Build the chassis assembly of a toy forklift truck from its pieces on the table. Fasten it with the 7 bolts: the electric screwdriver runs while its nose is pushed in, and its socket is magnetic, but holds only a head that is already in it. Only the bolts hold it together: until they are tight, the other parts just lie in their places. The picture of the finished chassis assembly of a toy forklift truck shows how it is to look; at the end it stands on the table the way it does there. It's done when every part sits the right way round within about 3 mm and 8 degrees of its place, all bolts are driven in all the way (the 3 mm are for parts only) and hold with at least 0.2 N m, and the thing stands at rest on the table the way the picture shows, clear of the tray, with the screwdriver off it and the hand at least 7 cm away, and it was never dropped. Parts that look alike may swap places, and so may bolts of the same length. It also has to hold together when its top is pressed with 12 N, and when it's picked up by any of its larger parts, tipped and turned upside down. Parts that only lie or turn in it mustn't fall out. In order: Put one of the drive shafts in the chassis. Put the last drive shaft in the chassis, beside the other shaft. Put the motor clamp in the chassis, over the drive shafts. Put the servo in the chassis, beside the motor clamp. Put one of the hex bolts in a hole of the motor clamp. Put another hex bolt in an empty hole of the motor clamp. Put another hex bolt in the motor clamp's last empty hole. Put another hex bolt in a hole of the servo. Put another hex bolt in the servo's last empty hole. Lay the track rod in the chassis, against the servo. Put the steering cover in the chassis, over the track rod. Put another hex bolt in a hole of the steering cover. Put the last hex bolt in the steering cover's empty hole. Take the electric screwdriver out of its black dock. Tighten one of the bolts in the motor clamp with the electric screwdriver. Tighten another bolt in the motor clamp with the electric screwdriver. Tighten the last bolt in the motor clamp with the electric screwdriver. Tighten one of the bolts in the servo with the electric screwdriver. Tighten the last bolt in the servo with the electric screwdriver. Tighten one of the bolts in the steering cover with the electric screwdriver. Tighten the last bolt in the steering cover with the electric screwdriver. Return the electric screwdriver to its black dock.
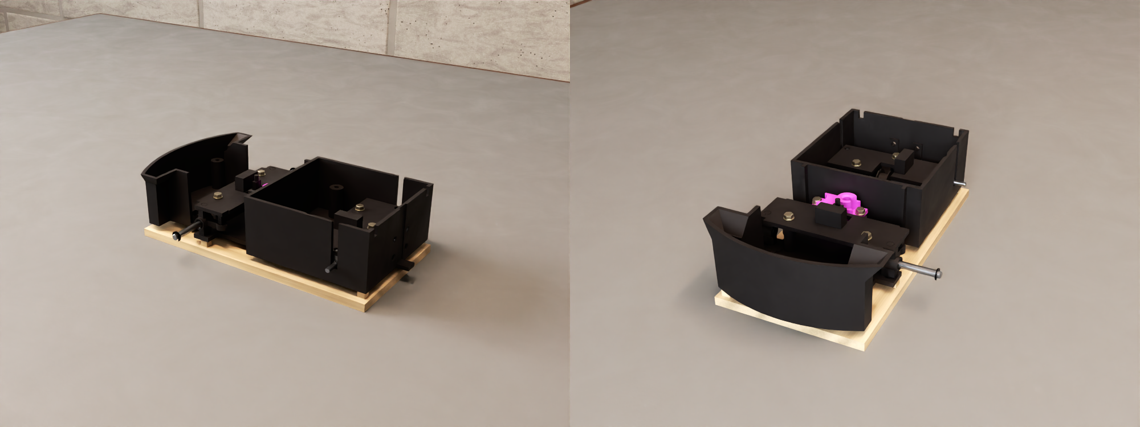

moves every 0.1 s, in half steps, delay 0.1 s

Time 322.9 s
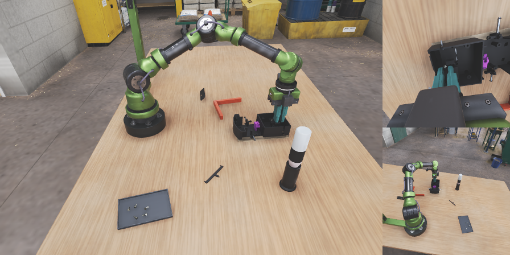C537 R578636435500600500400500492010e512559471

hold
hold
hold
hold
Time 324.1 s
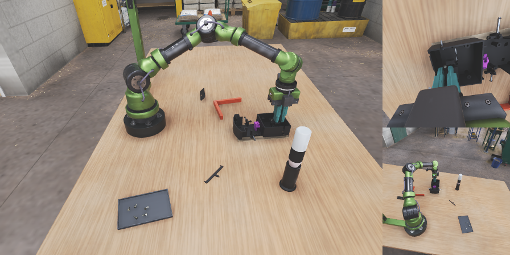C537 R578636435500600500400500492010e512559471

hold
hold
hold
hold
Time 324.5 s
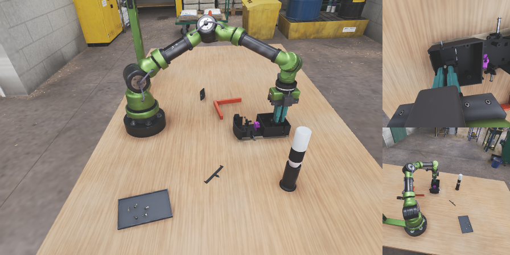C537 R578636435500600500400500492010e512559471

hold
hold
hold
hold
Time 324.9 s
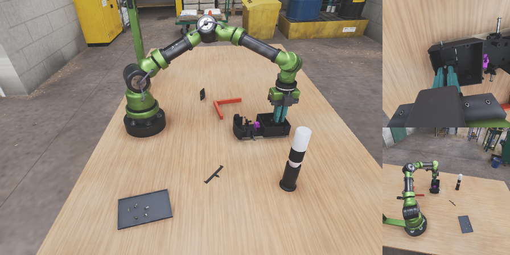C537 R578636435500600500400500492010e512559471

hold
hold
hold
hold
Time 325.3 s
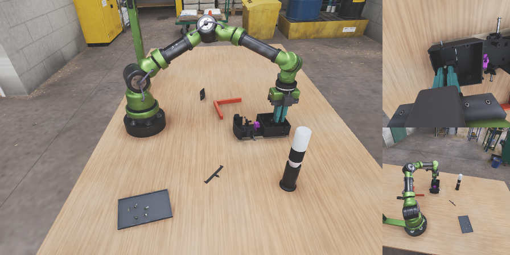C537 R578636435500600500400500492010e512559471

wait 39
R500496500
R500478500
R499458497
R488460480502500501500
R472472460504500500500
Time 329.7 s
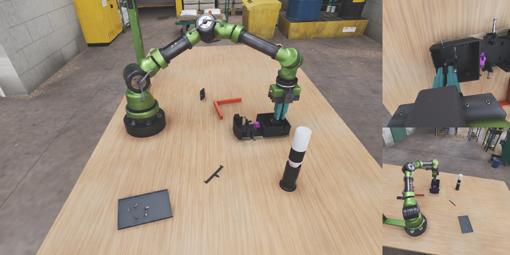C537 R578631435500600500400500492010e511555470

R454486437509500500500
R440492421512500502516
R431496413514500503500
R425496415514500503500
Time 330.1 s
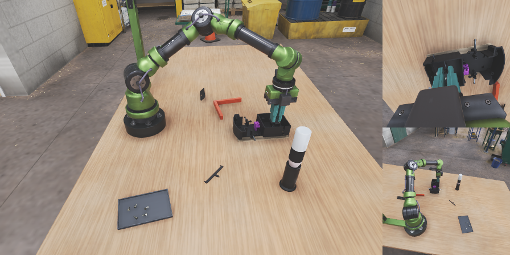C537 R569628423499600506400500492010e509550464

R423500418515498501500
R423504423515498501500e493486446
R421504424514500503500
R418502424514500503500
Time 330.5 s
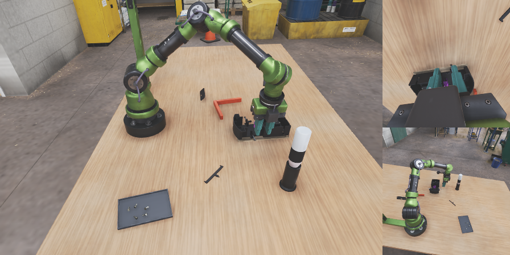C537 R551628403498598518400500491026e506544448

R415502430515500501500
R412504435515500501500
R408506439517500502500
R408506444517500502500
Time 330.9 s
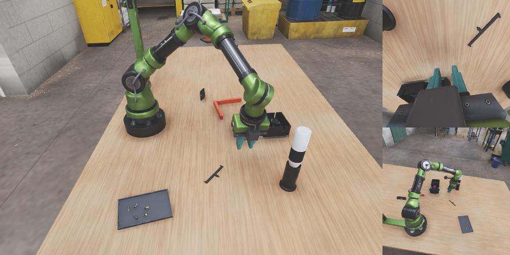C537 R535629390497596528400500492026e504542438

R408506444517498502500
R410506443517498502500
R406506443519500503500
R402506445519500503500
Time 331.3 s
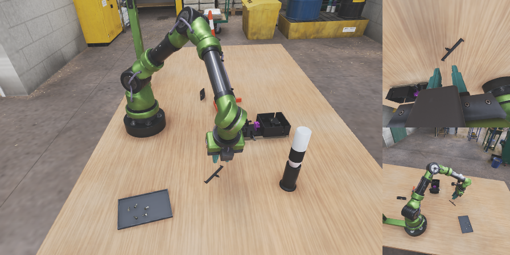C537 R512630376496591542400500491026e497544418

R402510445519500503500e473530424
R404512446518500500500
R404510451518500500500
R405506456519498503500
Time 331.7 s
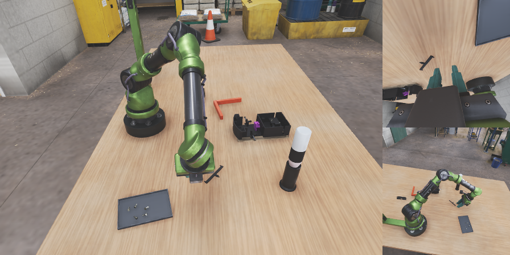C537 R494632366495585553400499491026e492549406

R404506455519498503500
R399508455517500502500e445546432
R395510455517500502500e450560437
R397514459517500502500e454572441
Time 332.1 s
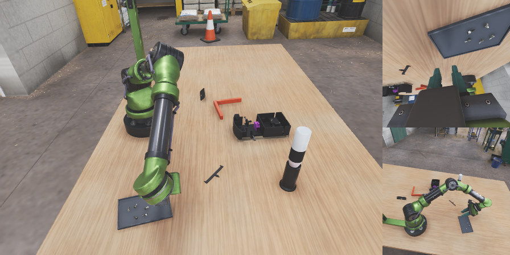C537 R470633355493576565400499490026e478561387

R410518465515500501500e455572449
R426522474513498500500e466574461
R449524484509498500500e485564476
R472522494e499546488
